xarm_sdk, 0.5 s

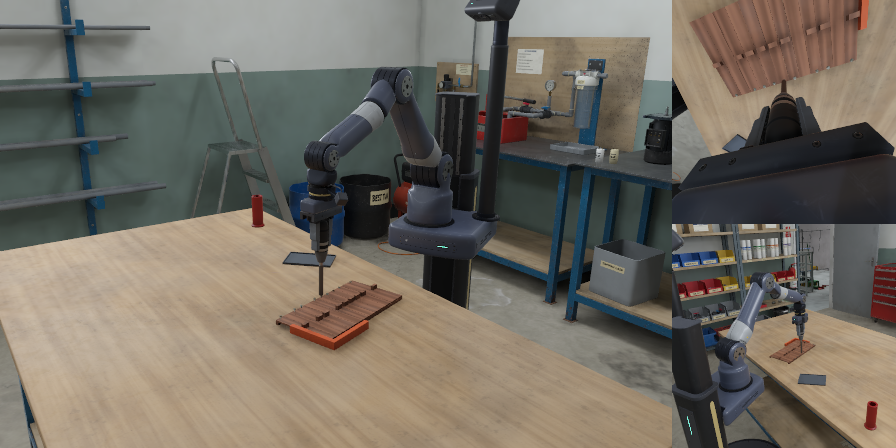R 601 -92 160, 0 -2 -100, 99 -16 0, 36. Base. Camera 1839 624 660, -84 -46 -30, -48 88 0
arm.set_servo_cartesian([601.4, -92.0, 160.2, -180.0, 0.9, 81.0])
arm.set_gripper_position(275)
base.move(0.0, 0.0, 0.0)

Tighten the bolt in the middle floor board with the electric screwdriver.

arm.set_servo_cartesian([602.1, -91.9, 153.9, -180.2, 0.7, 80.9])
arm.set_gripper_position(5)
base.move(0.1, 0.2, 0.0)
